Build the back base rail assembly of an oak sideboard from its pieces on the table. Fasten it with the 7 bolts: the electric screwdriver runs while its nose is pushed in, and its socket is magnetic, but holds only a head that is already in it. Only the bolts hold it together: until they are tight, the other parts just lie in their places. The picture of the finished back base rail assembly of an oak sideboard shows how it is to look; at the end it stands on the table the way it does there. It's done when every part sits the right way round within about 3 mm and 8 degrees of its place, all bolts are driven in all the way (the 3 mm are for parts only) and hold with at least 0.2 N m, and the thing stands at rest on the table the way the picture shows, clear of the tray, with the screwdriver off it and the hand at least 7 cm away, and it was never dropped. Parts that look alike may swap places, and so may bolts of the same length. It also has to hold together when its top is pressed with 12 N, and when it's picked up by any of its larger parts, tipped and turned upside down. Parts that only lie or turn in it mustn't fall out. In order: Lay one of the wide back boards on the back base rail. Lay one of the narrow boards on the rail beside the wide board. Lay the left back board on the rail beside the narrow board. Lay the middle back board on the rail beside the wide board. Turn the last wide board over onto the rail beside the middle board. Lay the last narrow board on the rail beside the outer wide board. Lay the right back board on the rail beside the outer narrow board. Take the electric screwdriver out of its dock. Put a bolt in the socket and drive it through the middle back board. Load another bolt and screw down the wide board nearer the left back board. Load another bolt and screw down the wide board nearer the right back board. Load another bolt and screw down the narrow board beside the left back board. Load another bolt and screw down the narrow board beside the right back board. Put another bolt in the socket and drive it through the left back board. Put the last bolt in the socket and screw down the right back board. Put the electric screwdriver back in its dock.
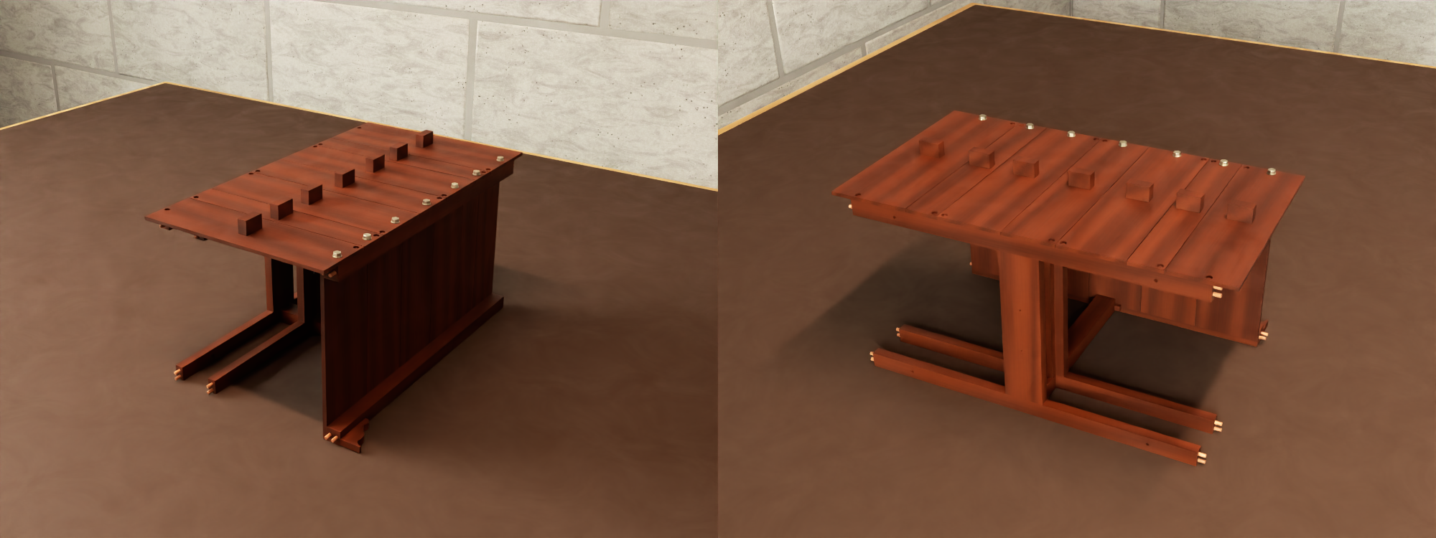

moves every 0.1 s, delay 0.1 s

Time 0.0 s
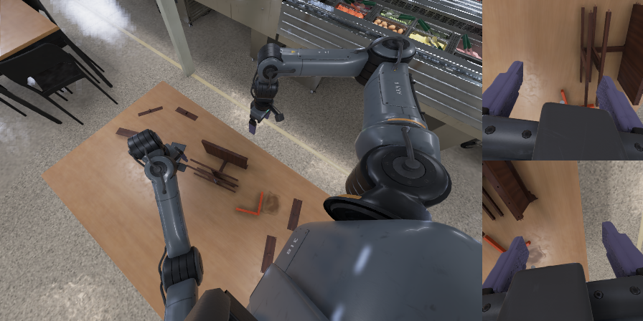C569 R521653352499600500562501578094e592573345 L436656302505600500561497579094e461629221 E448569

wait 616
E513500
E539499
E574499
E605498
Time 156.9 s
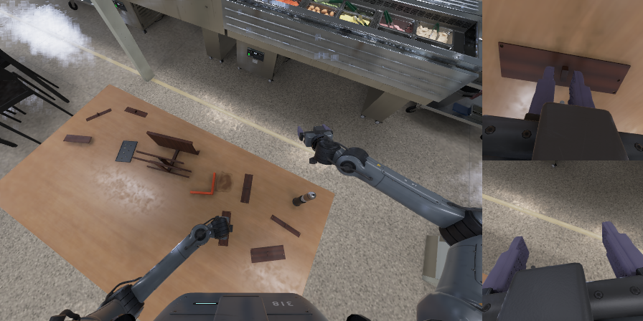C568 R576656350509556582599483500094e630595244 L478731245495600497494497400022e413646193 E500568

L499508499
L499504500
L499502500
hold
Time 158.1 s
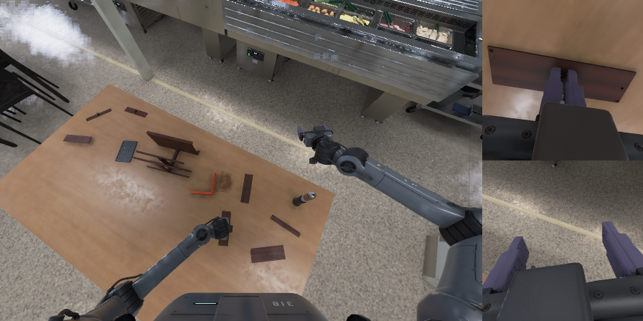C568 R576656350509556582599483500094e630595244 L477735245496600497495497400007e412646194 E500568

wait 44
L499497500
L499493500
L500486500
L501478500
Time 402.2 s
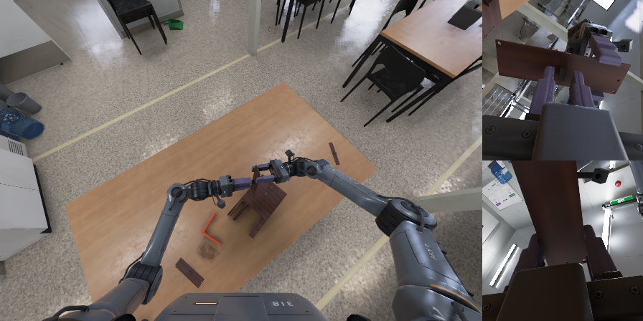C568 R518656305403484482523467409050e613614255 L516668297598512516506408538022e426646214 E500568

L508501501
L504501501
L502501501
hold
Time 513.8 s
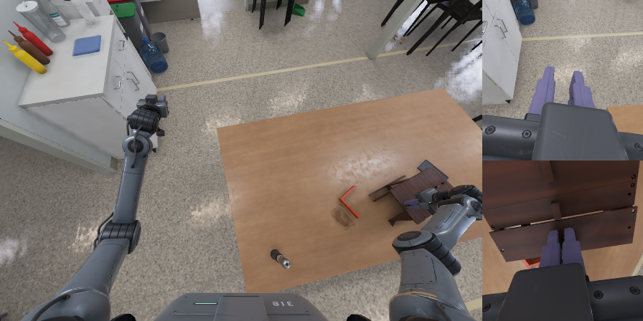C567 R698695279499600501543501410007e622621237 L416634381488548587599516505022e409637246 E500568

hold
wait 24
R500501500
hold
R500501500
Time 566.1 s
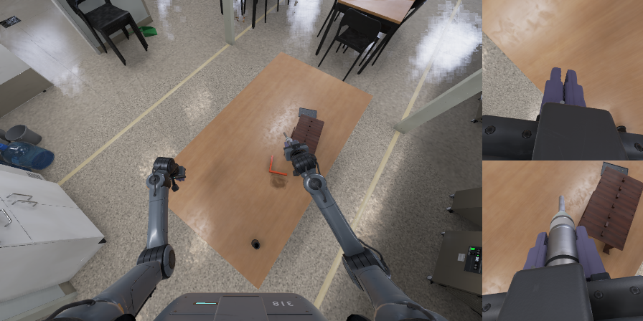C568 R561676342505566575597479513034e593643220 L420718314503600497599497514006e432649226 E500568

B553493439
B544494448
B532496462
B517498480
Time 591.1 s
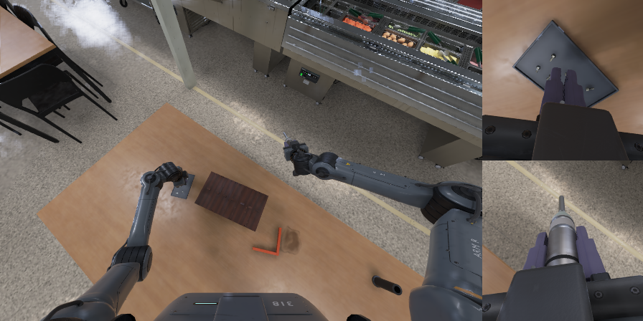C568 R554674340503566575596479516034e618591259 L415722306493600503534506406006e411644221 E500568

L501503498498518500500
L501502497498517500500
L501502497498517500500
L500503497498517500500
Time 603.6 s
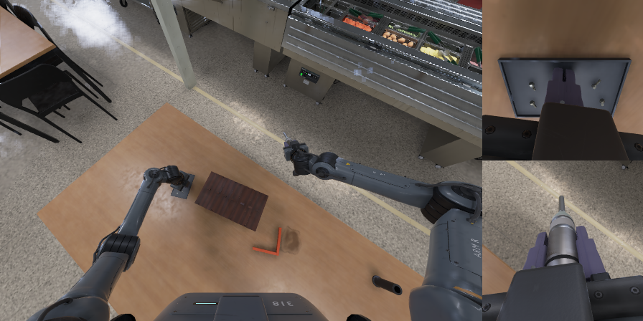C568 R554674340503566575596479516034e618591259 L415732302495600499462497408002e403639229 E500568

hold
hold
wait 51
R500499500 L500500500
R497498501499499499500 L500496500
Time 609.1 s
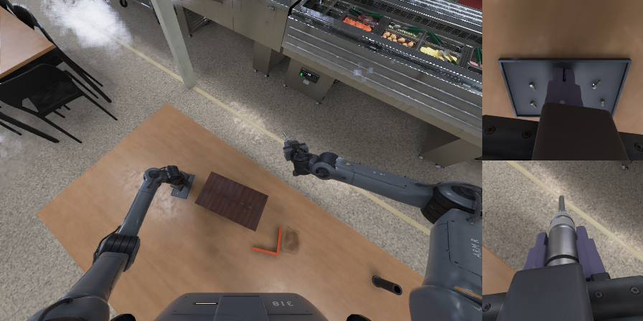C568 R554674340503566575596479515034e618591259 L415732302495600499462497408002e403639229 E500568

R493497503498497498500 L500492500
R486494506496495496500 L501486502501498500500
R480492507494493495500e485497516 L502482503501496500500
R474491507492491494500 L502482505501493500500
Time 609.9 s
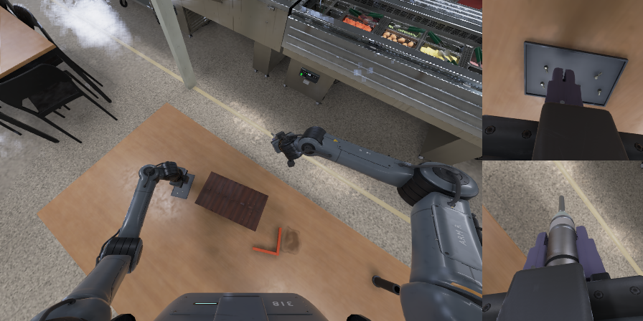C568 R537668344496581558585472544034e604589272 L417722306495600502484501401002e406641227 E500568

R473493504490486499500 L504498511503483499500
R474495502490486500500 L503497511503482500500
R476494501492486501500e484491511 L503497510503482500500
R478497501493485503500 L504497510503483499500
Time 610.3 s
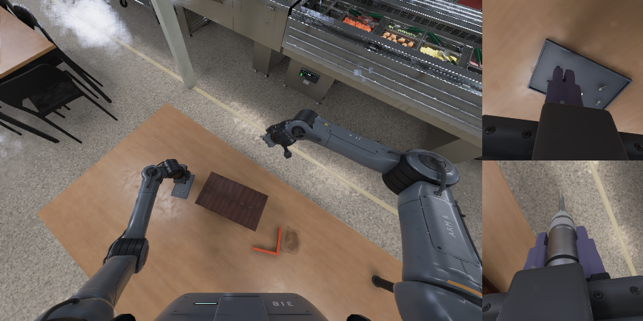C568 R527666345487588545575479563034e597587277 L419721310494600505508505400002e409642226 E500568

R479499502493485505500 L504498510503483499500
R481501503493486506500 L503498509503482499500
R483502503495486507500 L504498509503482499500
R486505503497486508500 L505498509502483499500
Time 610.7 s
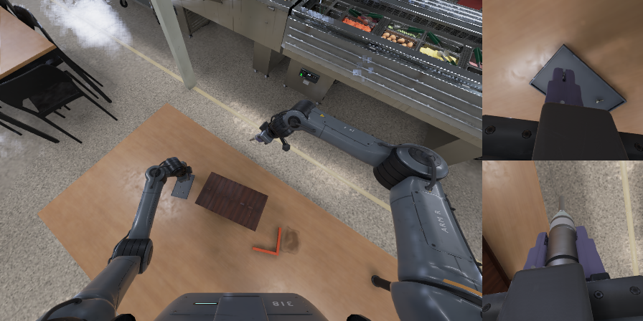C568 R518667346470591529558493581034e591586280 L421721315495600508538509408002e413643226 E500568

R487507503497487509500 L505498509502483499500
R488509504498488510500 L504498509502482498500
R487511504500488511500 L504498509502482498500
R488514501502489512500 L504499508502483498500
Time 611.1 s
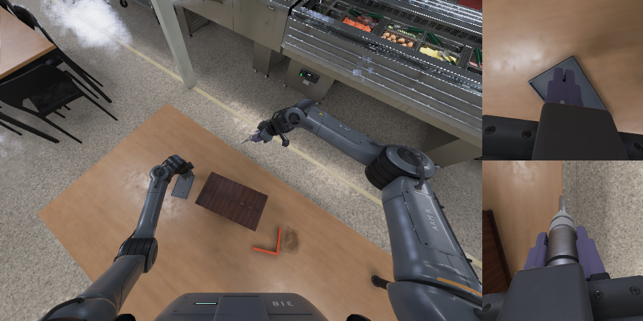C568 R514670347454587520543502590034e588588280 L423720318495599509559510420002e415644226 E500568

R488516499503491513500 L504498508501483498500
R488518495504493514500 L504498507501482498500
R487519490505494515500 L504498508501482498500
R488519483506496515500 L504498506501483498500
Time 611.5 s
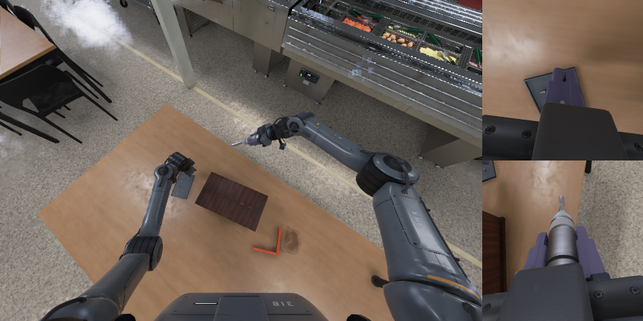C568 R509678346435574516530505595034e587596278 L425719321496599509578509438002e419644228 E500568

R489519476506497516500 L504497506501483498500
R489519469506498516500 L504497507501483498500
R488519465506499516500e516529473 L505498508501482498500
R487517465506500515500 L505498507500482497500
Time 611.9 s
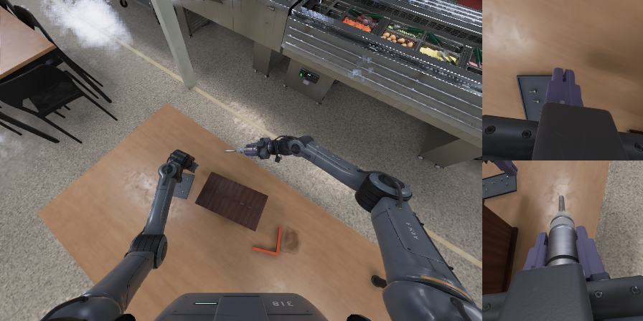C568 R503689333417553519524502597034e593611266 L427718325497599510593507465002e423645230 E500568

R488516468505500513500 L505498506500483497500
R486513476504500510500 L505498507500483498500
R485510486503500507500 L505498507500483498500
R487506495501500504500 L505497507500483497500
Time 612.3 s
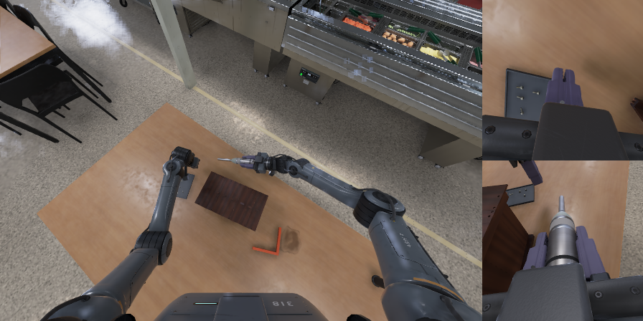C569 R498695323411539522524500597034e594619259 L429717328498600509599503487002e426644232 E500568

R491503500 L505497506499483497500
L506498505499483497500
R499500501 L506498506499483497500
L506498505499483497500
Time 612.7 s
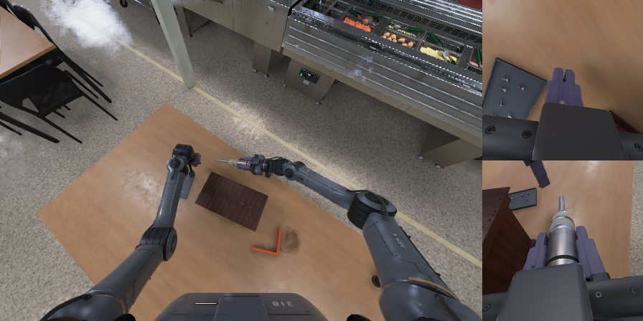C568 R495696322410537522524500597034e591621258 L432716330501600508599498513002e430643235 E500568

R500499500 L505498504499483497500
L505498504499483497500
L506498505498483497500
L506498505498483497500
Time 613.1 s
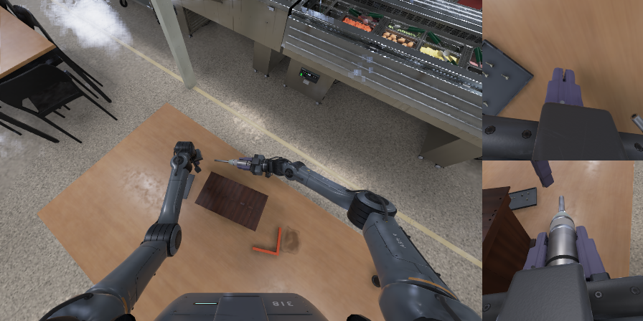C569 R495696322410537522524500597034e591621258 L434715333504600506591494542002e435642239 E500568

L506498505498483497500
L506499505498483498500
L505499505498483498500
L506500505497484497500
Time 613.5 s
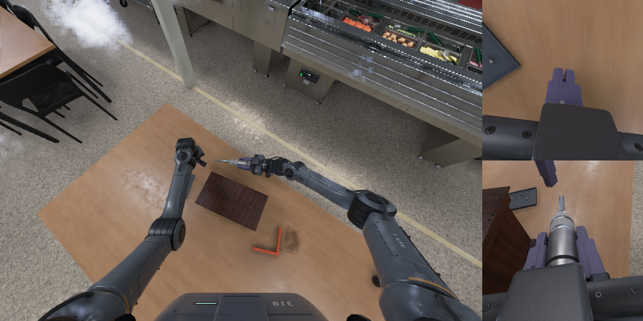C568 R495696322410537522524500597034e591621258 L437714335506600505578492562002e437640242 E500568

L507501504497484497500
L507501504497483497500
L507502504497483497500
L507501504497484497500
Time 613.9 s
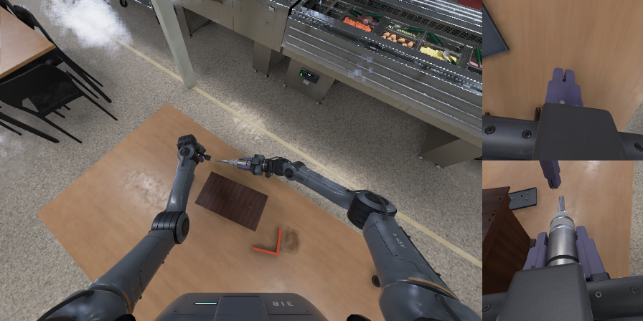C568 R495696322410537522524500597034e591621258 L440715337511599502557492582002e441636248 E500568

L508501503497484497500
L509501503496483497500
L509502503496484497500
L511500502497487498500
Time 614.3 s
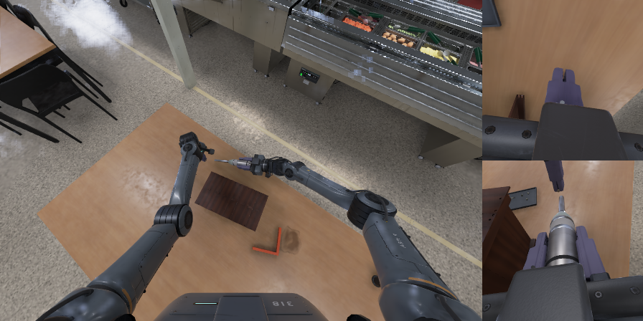C569 R495696322410537522524500597034e591621258 L443716339516599500534495594002e444633253 E500568

L515498500497490498500
L515497498498493499500
L512495499
L508496499500499500500
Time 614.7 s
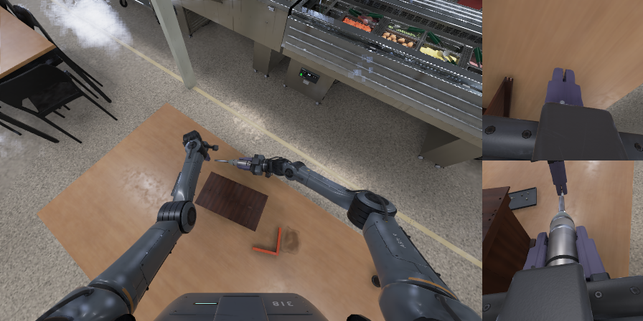C568 R495696322410537522524500597034e591621258 L449715338517598499524497597002e446632254 E500568

L504498499
L502500500
hold
hold
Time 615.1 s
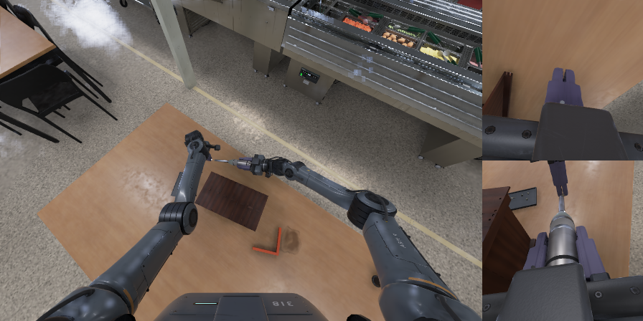C568 R495696322410537522524500597034e591621258 L451714338517598499524497597002e448632254 E500568

L499500500
hold
hold
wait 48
R499500501
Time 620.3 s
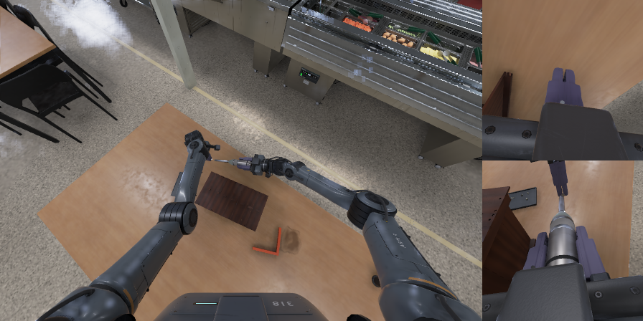C568 R495696322410537522524500597034e591621258 L450714338517598499524497597002e447632254 E500568

R497501502
R494502503
R492503504
R492503504
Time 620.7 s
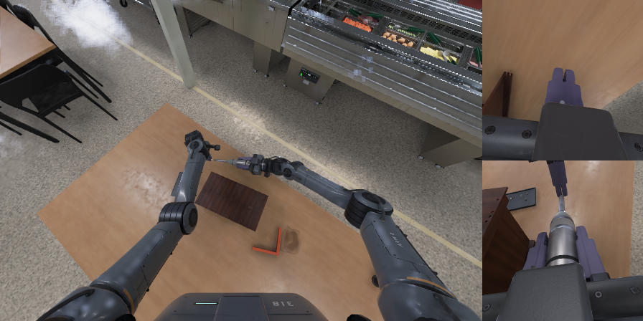C568 R493697323410537522524500597034e588622259 L450714338517598499524497597002e447632254 E500568

R494502503
R497501501 L500499500
R498501500
R499501501
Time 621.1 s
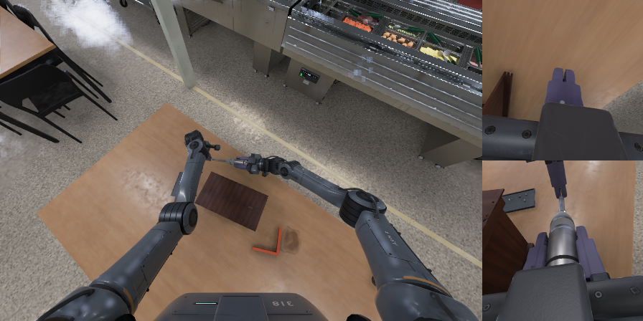C568 R491698324410537522524500597034e585623260 L450714338517598499524497597002e447632254 E500568

R499501501
R499500501
hold
R499499500
R498499501
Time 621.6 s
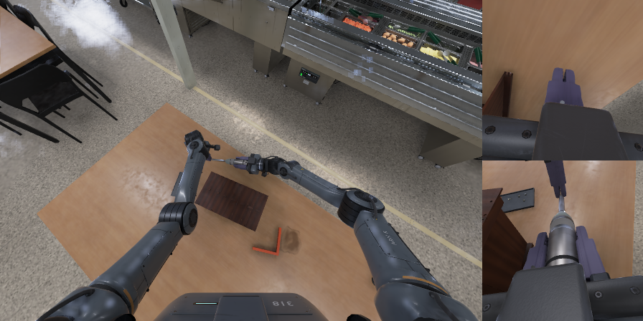C568 R490699324410537522524500597034e584623260 L450714338517598499524497597002e447632254 E500568

R498499501500500501500
hold
R499499500
hold
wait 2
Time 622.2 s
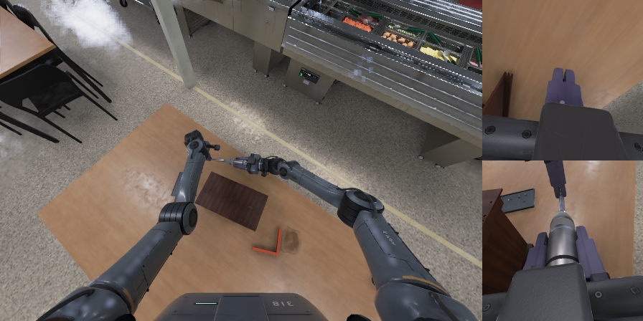C568 R490699324410537522524500597034e584623260 L450714338517599499524497597002e447632254 E500568

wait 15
R498498500
hold
hold
hold
R499498501
hold
hold
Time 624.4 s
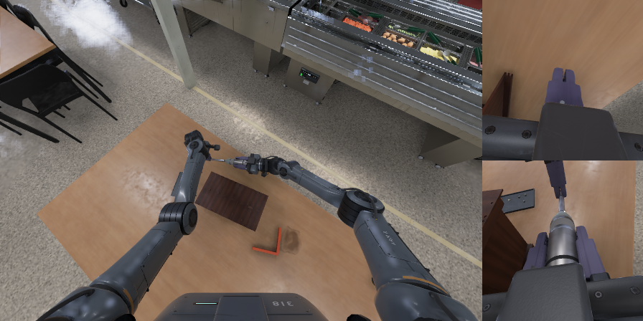C568 R490698324410537522524500597034e584623260 L450714338517599499524497597002e447632254 E500568

R499499500
L501500500
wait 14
R498499501
R497499501
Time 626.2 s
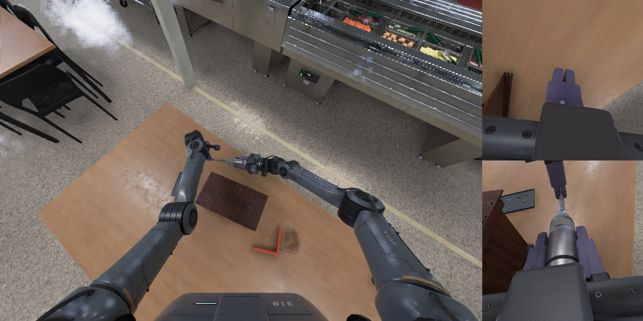C568 R490698324410537522524500597034e585623260 L450714338517599499524497597002e447632254 E500568

R496500501
R495500501
R494501501
R495501501
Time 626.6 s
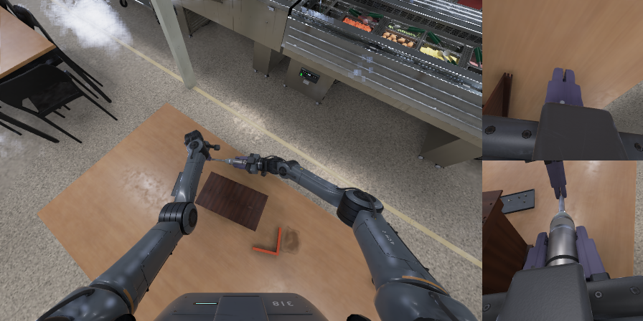C568 R489699325410537522524500597034e583623261 L450714338517599499523497597002e447632254 E500568

R497500501
R499499500
R501499500 L503500500
R501499500
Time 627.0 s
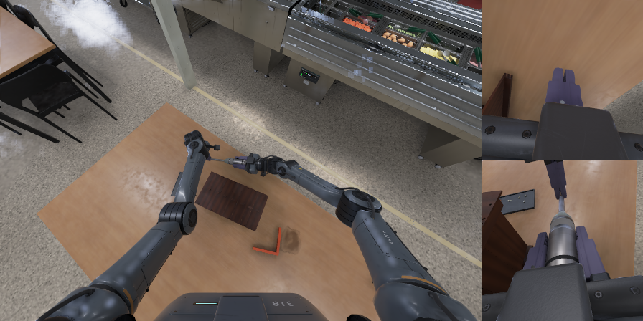C568 R489699325410537522524500597034e583623260 L450714338517599499523497597001e447632254 E500568

hold
hold
R499499500
hold
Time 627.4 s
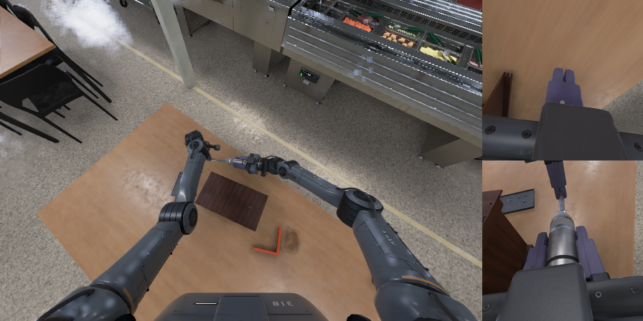C568 R490699324410537522524500597034e584623260 L450714338517598499524497597002e447632254 E500568

hold
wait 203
L501500500500500499514
L501500500500500499507
hold
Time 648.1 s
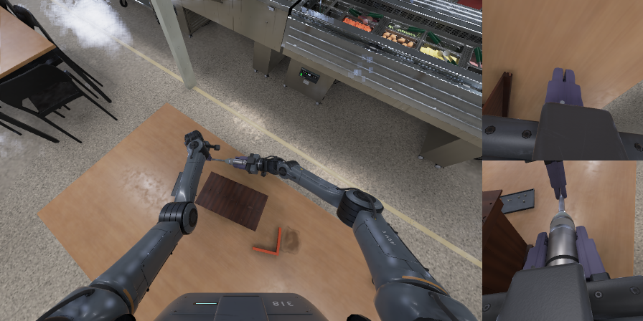C568 R490699324410537522524500597034e584623260 L450714338518598499523497597002e447632254 E500568

hold
hold
hold
R501498500 L499497500
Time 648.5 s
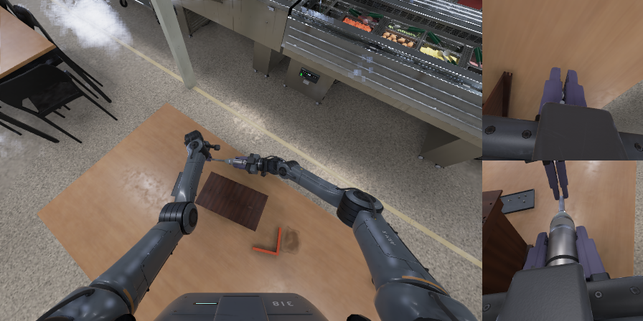C568 R490699324410537522524500597034e584623260 L450714338518598499524497597008e447632254 E500568

R503497499 L497492501
R508496498 L495489502
R513495497 L494489502
R515494497 L496492501
